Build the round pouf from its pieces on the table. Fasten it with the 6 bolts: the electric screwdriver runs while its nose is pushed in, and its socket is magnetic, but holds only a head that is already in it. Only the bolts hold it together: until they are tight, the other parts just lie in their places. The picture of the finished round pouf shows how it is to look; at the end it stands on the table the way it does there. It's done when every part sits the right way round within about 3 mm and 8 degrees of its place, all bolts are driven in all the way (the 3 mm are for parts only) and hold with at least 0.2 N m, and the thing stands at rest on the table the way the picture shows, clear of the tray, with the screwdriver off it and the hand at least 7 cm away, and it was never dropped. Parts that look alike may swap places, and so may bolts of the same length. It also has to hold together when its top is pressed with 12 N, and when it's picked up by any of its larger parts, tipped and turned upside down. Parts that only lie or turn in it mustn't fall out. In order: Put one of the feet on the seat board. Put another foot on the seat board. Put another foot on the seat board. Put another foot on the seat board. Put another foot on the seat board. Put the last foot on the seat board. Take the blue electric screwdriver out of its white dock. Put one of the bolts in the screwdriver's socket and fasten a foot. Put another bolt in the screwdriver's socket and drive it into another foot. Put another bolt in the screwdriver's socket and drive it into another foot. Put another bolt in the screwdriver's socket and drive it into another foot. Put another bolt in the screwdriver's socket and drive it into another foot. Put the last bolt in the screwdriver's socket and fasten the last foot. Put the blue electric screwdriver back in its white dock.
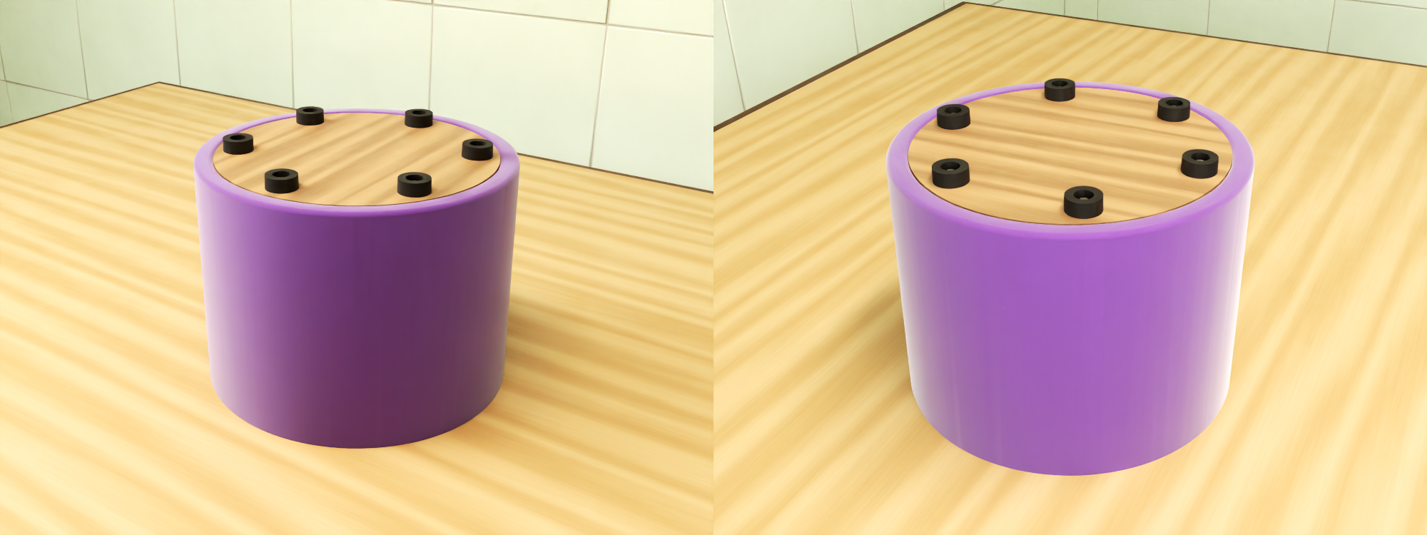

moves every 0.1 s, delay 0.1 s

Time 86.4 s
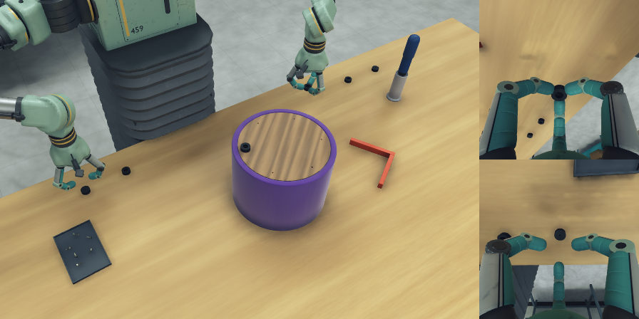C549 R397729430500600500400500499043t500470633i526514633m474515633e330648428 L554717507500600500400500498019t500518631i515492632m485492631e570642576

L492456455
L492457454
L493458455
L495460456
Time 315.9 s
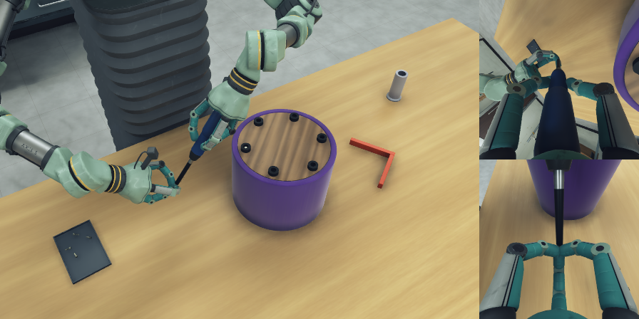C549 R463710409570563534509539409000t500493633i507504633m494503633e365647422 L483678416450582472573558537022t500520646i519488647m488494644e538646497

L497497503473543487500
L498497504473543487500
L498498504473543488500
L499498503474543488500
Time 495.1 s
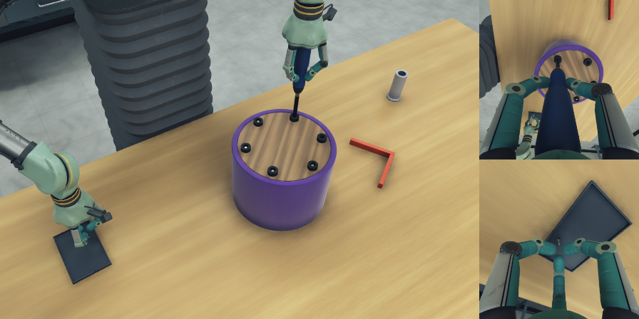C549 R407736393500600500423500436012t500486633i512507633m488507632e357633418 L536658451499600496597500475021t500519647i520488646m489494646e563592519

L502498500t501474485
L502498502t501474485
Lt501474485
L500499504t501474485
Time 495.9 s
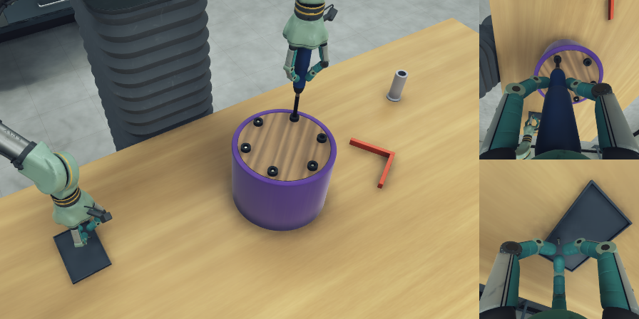C549 R407736393500600500423500436012t500486633i512507633m488507632e357633418 L536658451499600496597500475021t500519647i520488646m489494646e563592519

Lt501474485
Lt501474485
Lt501474485m523511485
Lt501474485
Lt501474485
Lt501474485
Lt501474485
Lt501474485
Lt501474485
Lt501474485
Lt501474485
L500500501t501474485
L500503501t501474485
L500506501t501474485
L500509502t502474485
L500510502t502474485i469522476
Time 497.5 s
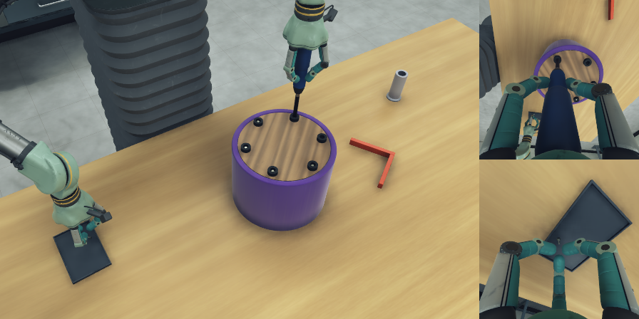C549 R407736393500600500423500436012t500486633i512507633m488507632e357633418 L536659451499600496597500475021t500519647i520488646m489494646e563593518

L500511502t502474485
L500514502t502474485m522511485
L501516502i469519479m527515478
L501517502
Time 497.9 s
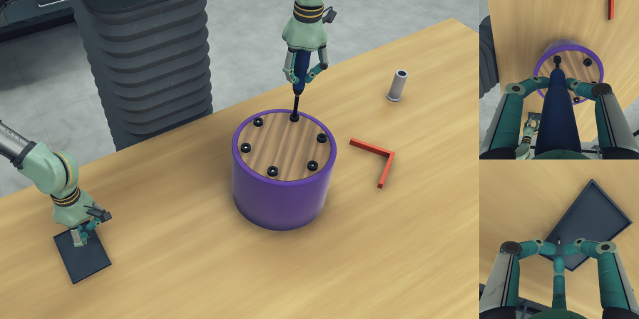C549 R406736393500600500423500436012t500486633i512507633m488507632e357633418 L536660451499600496597500475021t500519646i520487646m489494645e563593518

L501518502
L501519502m526515479
hold
L502519503
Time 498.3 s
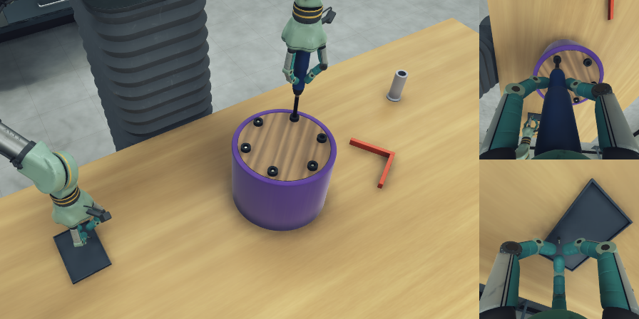C549 R406736393500600500423500436012t500486633i512507633m488507632e357634418 L536660450500600496597499475021t500519646i520487646m489494645e563593517

L502520503
hold
L501519503t500475486
hold
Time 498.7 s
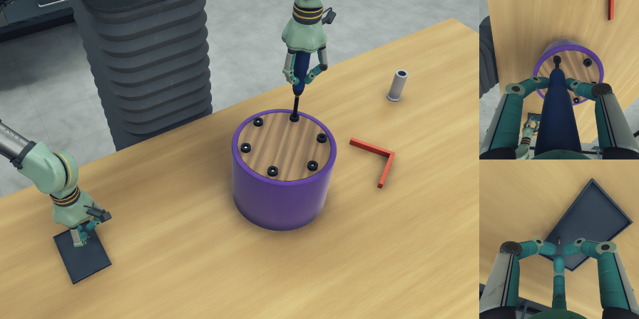C549 R406736393500600500423500436012t500486633i512507633m488507632e357634418 L536660450500600497597499475021t500519646i520487646m489494645e563593517

L501519503
hold
L501520503
hold
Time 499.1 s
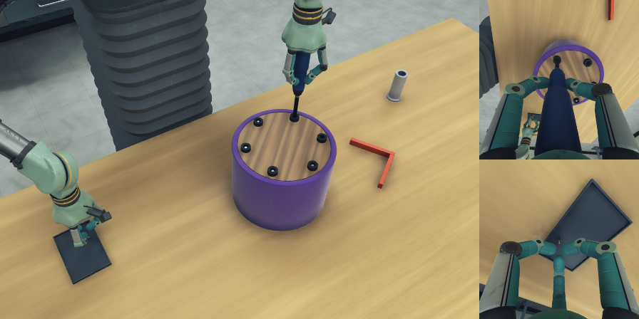C549 R406736393500600500423500436012t500486633i512507633m488507632e357634418 L536660450500600497597499475021t500519646i520487646m489494645e563594517

hold
hold
hold
hold
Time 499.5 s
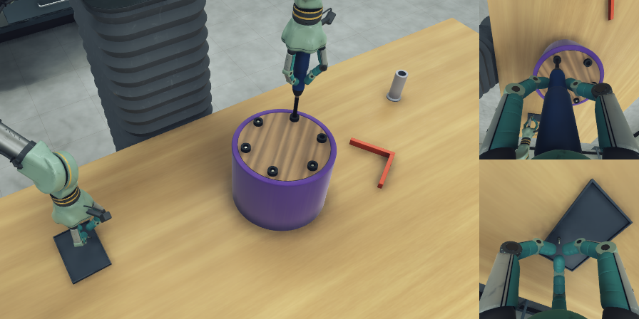C549 R406736393500600500423500436012t500486633i512507633m488507632e357634418 L536660450500600497597499475021t500519646i520487646m489494645e563594517

hold
hold
hold
L501520503
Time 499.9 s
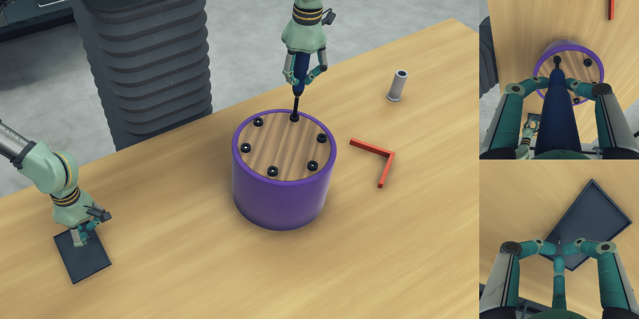C549 R406736393500600500423500436012t500486633i512507633m488507632e357634418 L536660450500600497597499475021t500519646i520487646m489494645e563594517

hold
hold
hold
hold
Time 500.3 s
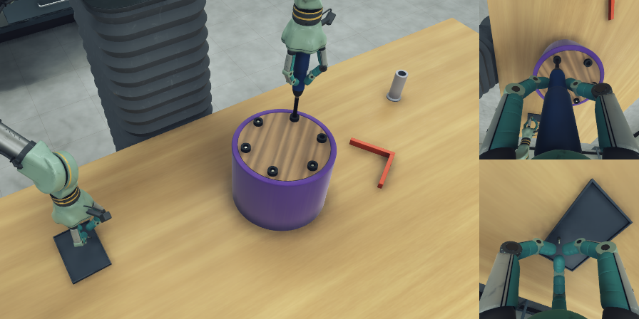C549 R406735393500600500423500436012t500486633i512507633m488507632e357634418 L536661450500600497597499475021t500519646i520487646m489494645e563594517

hold
L502520503
L501520503
hold
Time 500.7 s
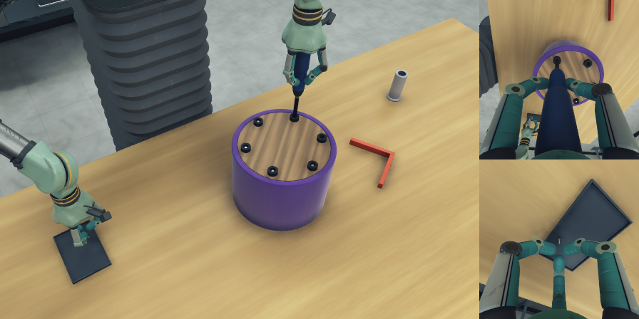C549 R406735393500600500423500436012t500486633i512507633m488507632e357634418 L536661450500600497597499476021t500519646i519486646m489495645e563594517

hold
hold
hold
hold
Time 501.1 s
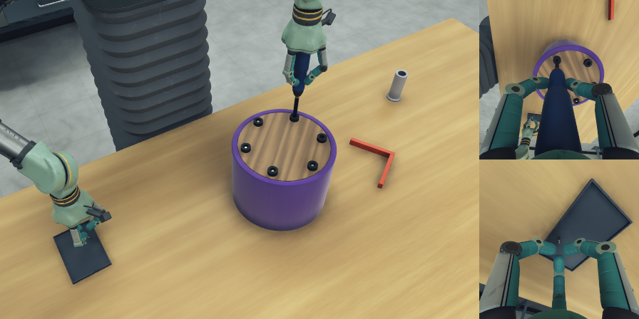C549 R406736393500600500423500436012t500486633i512507633m488507632e357634418 L536661450500600496597499475021t500519646i520486646m489494645e563594517

hold
hold
hold
hold
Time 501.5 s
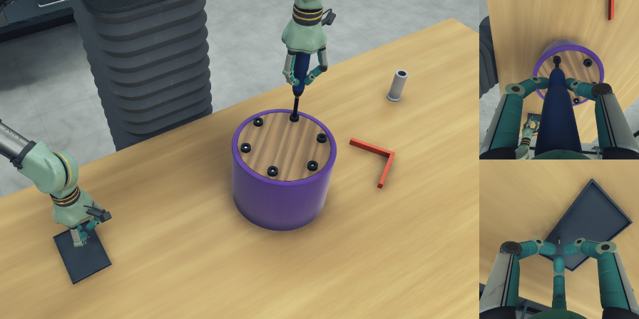C549 R406735393500600500423500436012t500486633i512507633m488507632e357634418 L536661450500600496597499475021t500519646i520486646m489494645e563594517

Le504534503
L501521503t500477487i472518482m524513481
Lt500489495i486509494m512506493
L501519503t500501500i500500501m500500501
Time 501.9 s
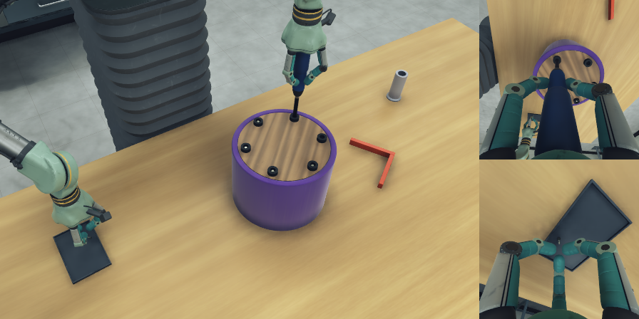C549 R407735393500600500423500436012t500486633i512507633m488507632e357634418 L536661450500600496597499475021t500519646i520486646m489495645e563598517

L501518503t500502500i501499500m499499500
L501517503501500501500t500502500i502499500m498499500
L502516504t500503500i502499500m497498500
L502514504502500500500t500508500i506497500m488493501
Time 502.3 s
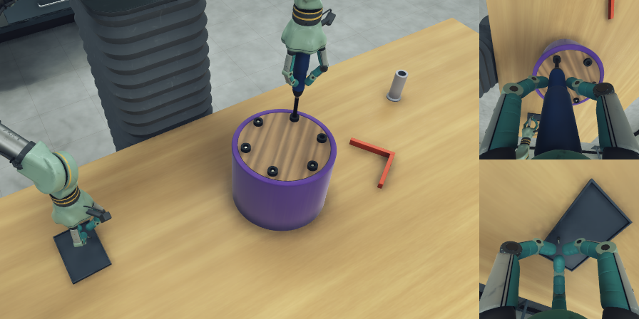C549 R406736393500600500423500436012t500486633i512507633m488507632e357634418 L536661450500600496597499475026t500522647i522485647m487493645e563599517

L502513505502500500500t500507500i507498500
L502513504502500500500t500499500i499503500m497498501
Lt500488500i490507500m509505501
Lt500488500m510505500
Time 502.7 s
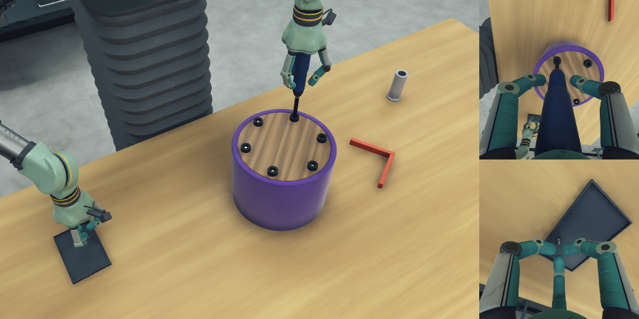C549 R407736393500600500423500436012t500486633i512507633m488507632e356634418 L536661450500600498597499475041t500528647i527484647m478488646e563599517

Lt500492500i489507500m506503500
Lt500497498i495503498m503502498
Lt500487494i483510491m514508492
Lt500478488i472517482m525514483
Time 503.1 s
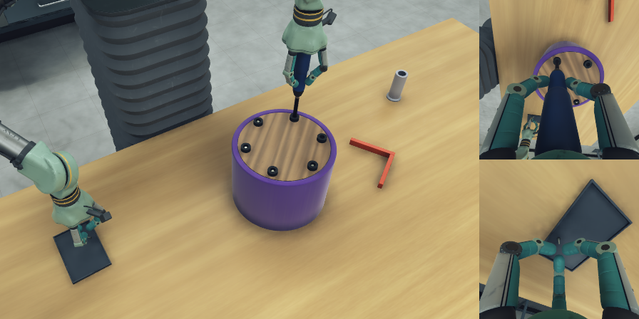C549 R407735393500600500423500436012t500486633i512507633m488507632e356634418 L536661450500600498597499476025t500520648i521487649m486492647e563599516

Lt500474485i467520477m529516477
L501512503
L501510504
L500507504
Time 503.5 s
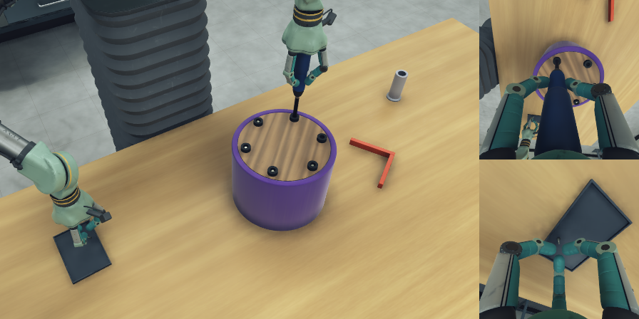C549 R406736393500600500423500436012t500486633i512507633m488507632e356634418 L536661450500600498597499475021t500518647i520487647m488494646e563599516

L500505504
L500502503
L500500504
L500498504
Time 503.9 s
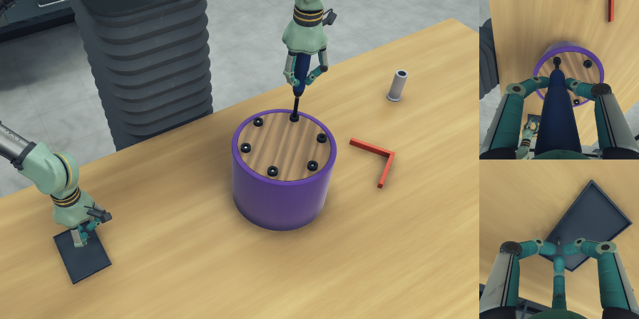C549 R407736393500600500423500436012t500486633i512507633m488507632e356634418 L536661450500600498597499475022t500518647i520487647m488494646e563598517

L500497504
L500494504
L500490503
L502484501i469520478
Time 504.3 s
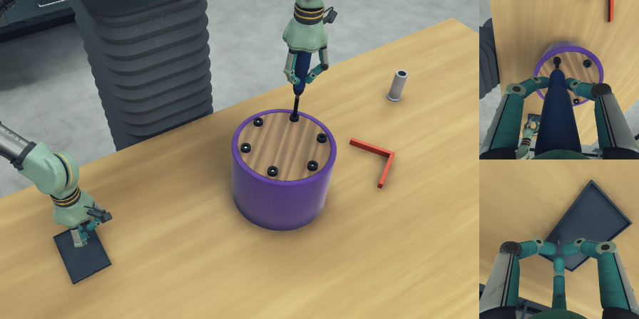C549 R407736393500600500423500436012t500486633i512507633m488507632e356634418 L536660450500600498597500475022t500519647i520487647m488494646e563598517

L504478499501500500500
L507476495
L508479493
L509483492
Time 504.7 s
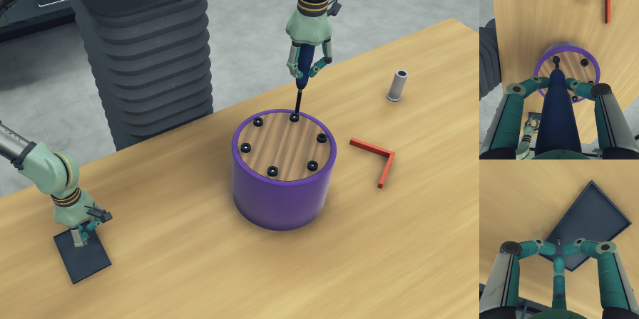C549 R407735393500600500423500436012t500486633i512507633m488507632e356634418 L538654450500600499597500476021t500518647i520487647m488494646e563594517

L506490495
L504494498
hold
hold
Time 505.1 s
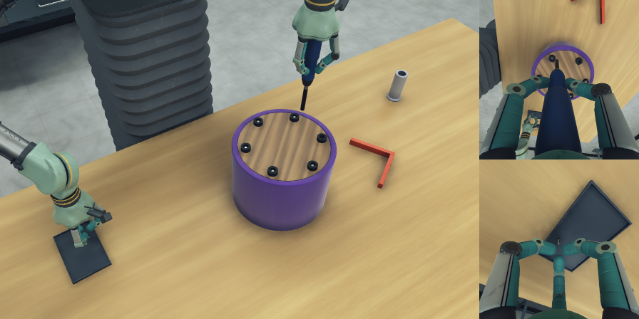C549 R407736393500600500423500436012t500486633i512507633m488507632e356634418 L540650447500600499597500475021t500518647i520487647m488494646e562592516

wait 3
Li469521477
hold
hold
Lm528514478
hold
hold
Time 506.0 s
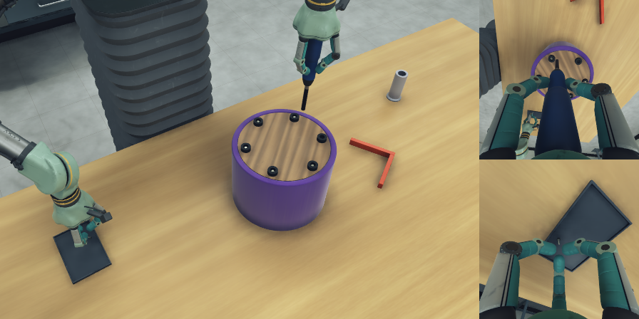C549 R407736393500600500423500436012t500486633i512507633m488507632e356634418 L541650447500600499597500475021t500518647i520487647m488494646e562591516

hold
hold
hold
hold
hold
hold
hold
hold
hold
hold
hold
hold
hold
hold
hold
hold
hold
hold
hold
Li470521477
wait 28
R500500501
R500502502
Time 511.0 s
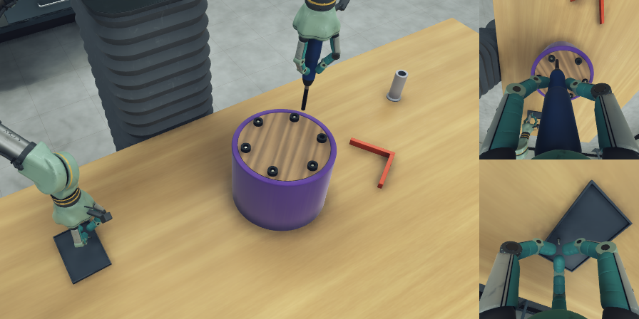C549 R407736393500600500423500436012t500486633i512507633m488507632e356634418 L541650447500600499597500475021t500518647i520487647m488494646e562591516

R499506502500499500500
R498508502500498501500
R498510502500497501500
R499509502
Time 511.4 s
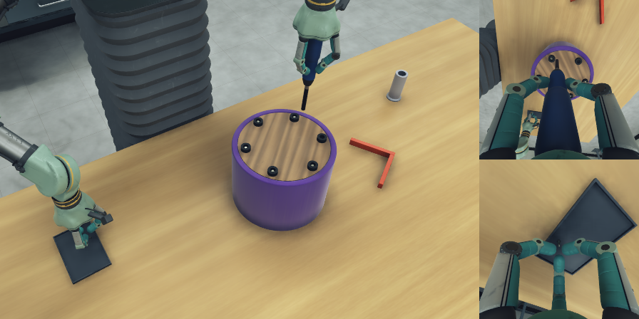C549 R406738393499600500424500435012t500486633i512507633m488507632e357635418 L541650447500600499597500475021t500518647i520487647m488494646e562591516

R499508502
R499506502
R499504502
hold
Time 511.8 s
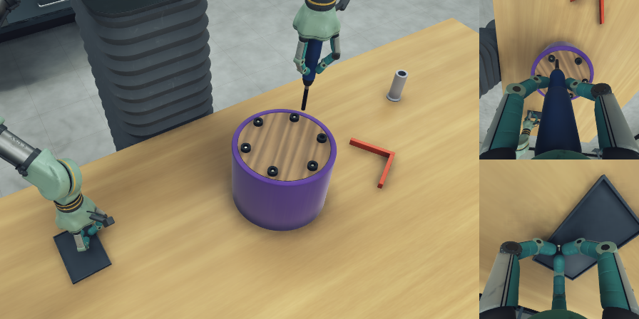C549 R406742393499600500425499434012t500486632i512507633m488507632e358637418 L541650447500600499597500475021t500518647i520487647m488494646e562591516

hold
hold
Rt500499501
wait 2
R499500502500500500500
Rt500503501i496498500m503498500
R499500501t500504501m504498500
R499500501t500504501i496497500m504498500
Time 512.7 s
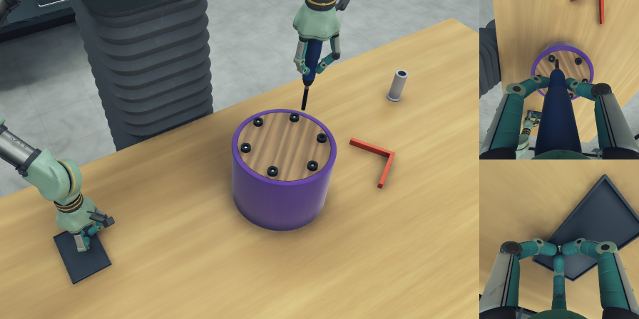C549 R406742393499600500425500434010t500488632i511506633m488507632e358638418 L541650447500600499597500475021t500518647i520487647m488494646e562591516

Rt500504501i496497500m504498500
Rt500504501i496497500m504498501
Rt500499500i500500499m504497500
Rt500501499i498498498m501499499
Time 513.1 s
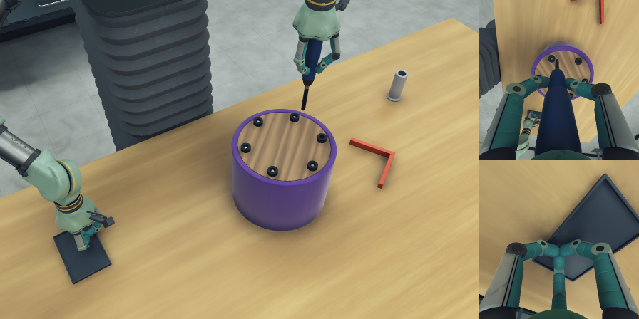C549 R406742393499600500425500434000t500493633i507504633m493505633e358638418 L541650447500600499597500475021t500518647i520487647m488494646e562591515

Rt500503497i495497496m504498496
Rt500504497m504498496
hold
Rt500504498
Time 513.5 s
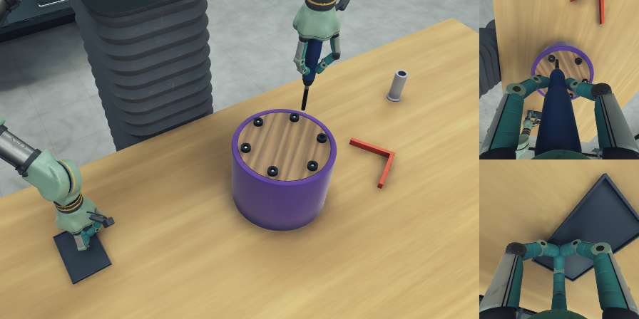C549 R406742393499600500425500434000t500492632i507504633m493504633e358638418 L541650447500600499597500475021t500518647i520487647m488494646e562591515

hold
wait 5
R499498501
R499496501
R499493501
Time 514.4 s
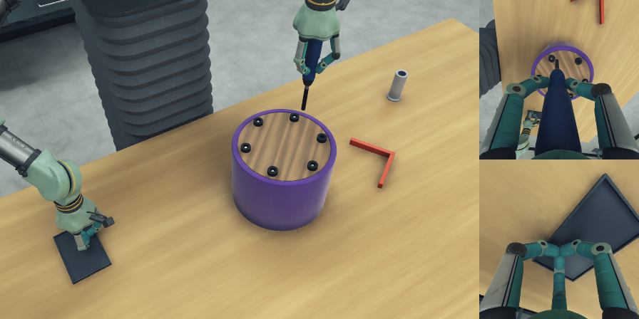C549 R406742393499600500425500434000t500492633i507504633m493504633e358638418 L541650447500600499597500475021t500518647i520487647m488494646e562591516

R500487500
R500483500
R500482502
R500483503
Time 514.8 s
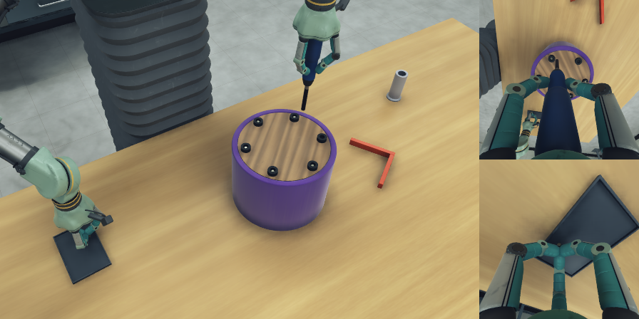C549 R406739393499600500425500434000t500492633i507504633m493504633e357636418 L541650447500600499597500475021t500518647i520487647m488494646e562591516

R499486503i494496496
R500489502
R500493501
hold
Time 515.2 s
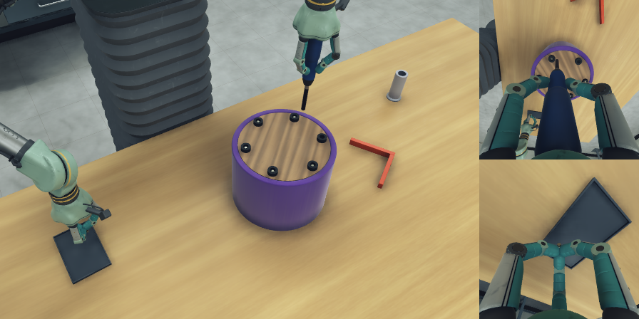C549 R406734393499600500425499434000t500492633i507504633m493504633e355633418 L541650447500600499597500475021t500518647i520487647m488494646e562591516

Lm529514478
hold
hold
hold
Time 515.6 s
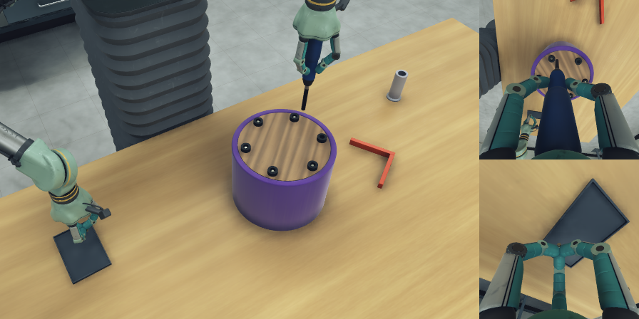C549 R406733393499600500425500434000t500492633i507504633m493504633e355632418 L541650447500600499597500475021t500518647i520487647m488494646e562591516

Lm528514478
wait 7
L498498501
L496499500499500502500
L491499497498500503500
L484499493497500506500
L477500489496500508500
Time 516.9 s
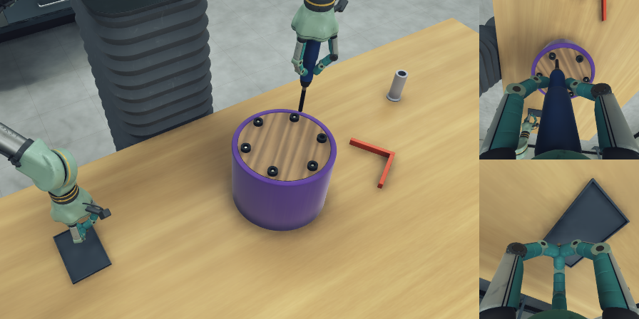C549 R406733393499600500425500434000t500492633i507504633m493504633e355632418 L539650446497600498597502476021t500518647i520487647m488494646e562592515

L471501486495500510500
R501498502500499499500 L468501484494500511500
R505497502501498497500 L467502484493500511500
R512493504502495495500 L467503484493500511500
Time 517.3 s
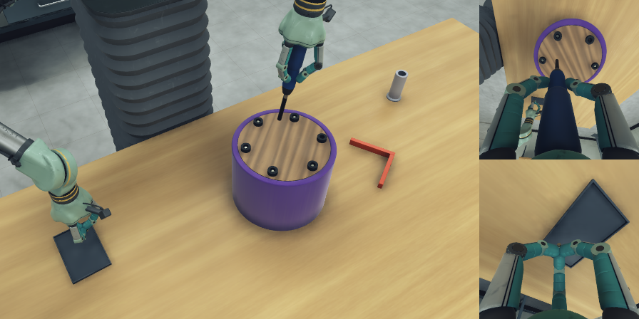C549 R406733393500600500425500434000t500492633i507504633m493504633e355632418 L528651440486599492596512475021t500518647i520487647m488494646e561597512

R520489506503492491500 L467504484493500512500
R529485509504488487500 L466504483494499512500
R535484511505485483500 L467505483494499512500
R539483513506483481500 L467506483493499512500
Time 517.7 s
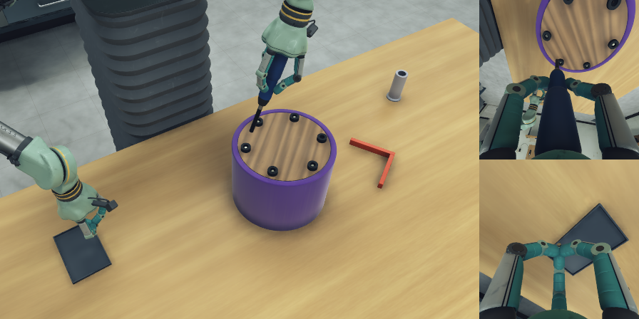C549 R412731395509600504431509428000t500492633i507504633m494504632e354632418 L518653435474595485594522474021t500518647i520487647m488494646e559604509

R541482513505483480500 L466508484493500512500
R543481513504483479500 L466509484493500512500
R545480513503483478500 L466511484494500511500
R546479513502484477500 L467514484494500510500
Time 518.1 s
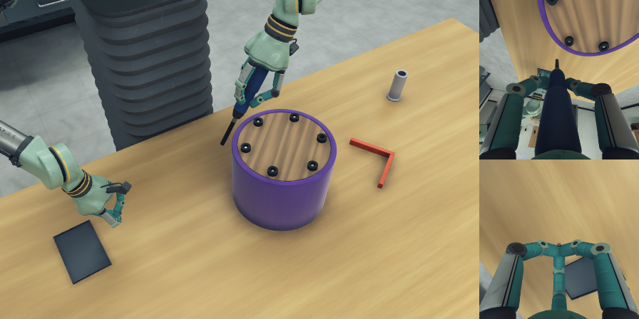C549 R429724400533593515455530416000t500492633i507504633m494504632e355633418 L504657427459588477590535472021t500518647i520487647m488494646e557613505

R547478514502484477500 L468517485495500508500
R546479514501485477500 L471520487496500506500
R544480514499485476500 L474522488497500504500
R541482514498487477500 L478522490
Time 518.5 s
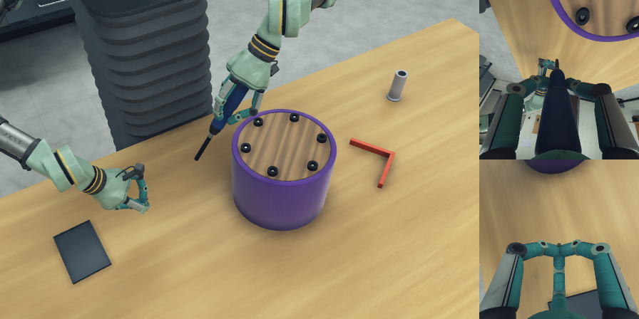C549 R446717404553581526482540410000t500492633i507504633m494504632e358638418 L492663421451583473586541470021t500518647i521487647m488494646e553622501

R537485513498488479500 L482521493
R531488511499491482500 L486517495
R523491508499494487500 L490512498
R514494505499496492500 L495506499
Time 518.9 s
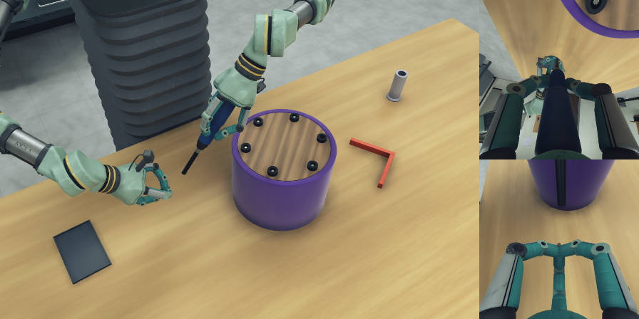C549 R458712408566568532503540409000t500492633i507504633m494504632e362645420 L486671418450582472585542470021t500518647i521487647m488494646e548628497

R507496503499498496500 L498502501
hold
hold
hold
hold
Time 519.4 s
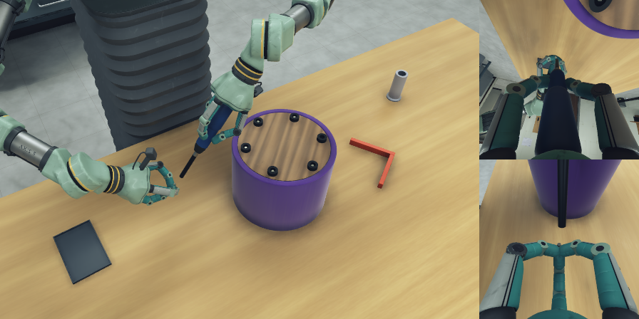C549 R462711409570563534509539408000t500492633i507504633m494504632e364647421 L485673417450582472585542470021t500518647i521487647m488494646e547630497

hold
hold
hold
hold
Li469521477
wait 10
Li469520477m527515478
hold
hold
hold
hold
hold
hold
hold
Lm528514479
hold
L500499502501498501500
L499501502503495502500
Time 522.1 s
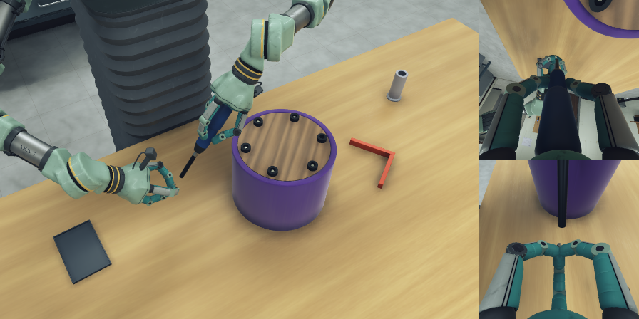C549 R462711409570563534509539408000t500492633i507504633m494504632e363647421 L485673417450582472585542470021t500519647i520487647m488494646e547630497

L497504501506490503500
L494507501509485504500
L492510500512480506500
L493510500513477507500
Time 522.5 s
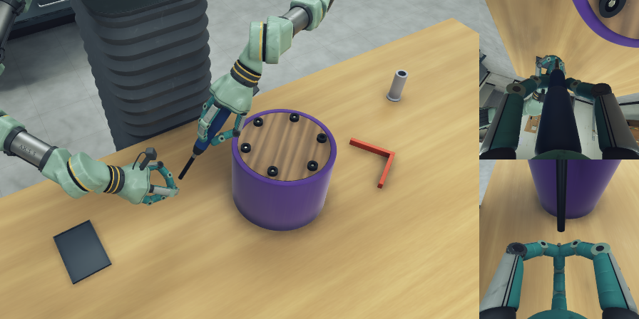C549 R462711409570563534509539408000t500492633i507504633m494504632e363647421 L484675417450582472587546481021t500519647i520487647m488494646e546631496

L495508500513478507500
L497504501511481506500
L499502502511482505500
L500501502514477507500
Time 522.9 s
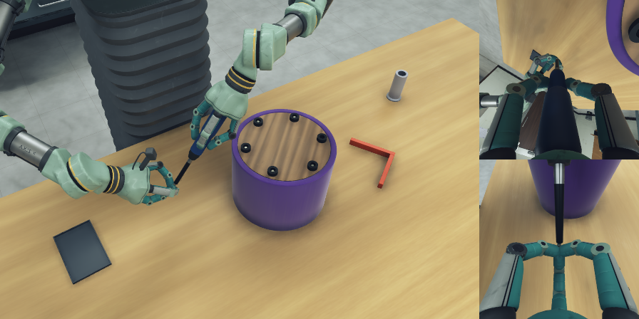C549 R462711409570563534509539408000t500492633i507504633m494504632e363647421 L482678416451582472583554512021t500519647i520487647m488494646e544635496

L501501502517472508500
R500498501 L501500502517471509500
L501499502
L500499501497505498500
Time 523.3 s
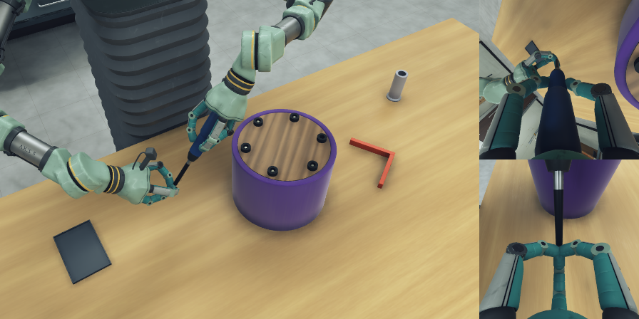C549 R462711409570563534509539408000t500492633i507504633m494504632e364647421 L482679417452583472569556546021t500518647i520487647m488494646e543637495

L498498500484526492500
Ri494497496 L497497500476539488500
L497497501474543487500
L498496502474544487500
